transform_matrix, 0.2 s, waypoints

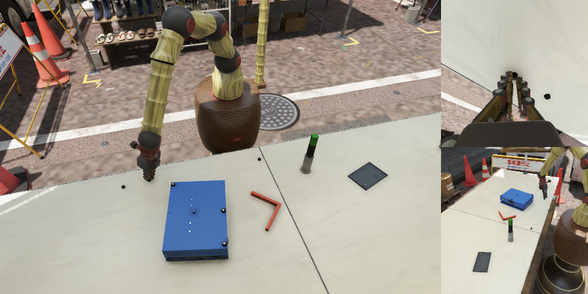R 391 -462 34, -21 -23 -95, 73 -68 0, 6. Base. Camera 1221 -277 961, -70 13 -70, 22 98 -4
matrix: 0.650 0.730 -0.212 0.391 0.692 -0.684 -0.232 -0.462 -0.315 0.004 -0.949 0.034; gripper: 0.006
base: 0.000 0.000 0.000

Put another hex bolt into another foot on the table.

matrix: 0.650 0.730 -0.213 0.391 0.692 -0.684 -0.233 -0.463 -0.316 0.004 -0.949 0.031
